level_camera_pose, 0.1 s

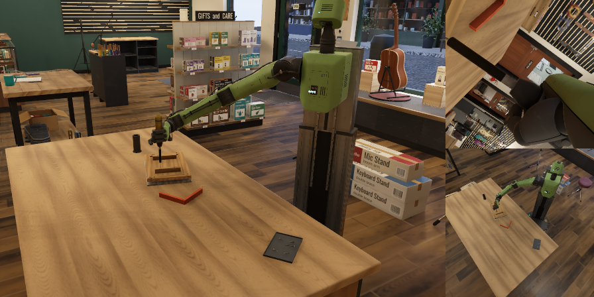R -332 549 1620, -85 3 -52, 52 2 -85, 0, tips 35 65 102, 20 39 66, 5 38 66, -10 35 60. Base. Camera 750, 0 34 94, 100 -1 0
R417637655415503448552502415000t500500500i500500500m500500500r500500500 B500500500

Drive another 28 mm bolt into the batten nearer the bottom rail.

Rt500501499i501508491m500508495r499508495
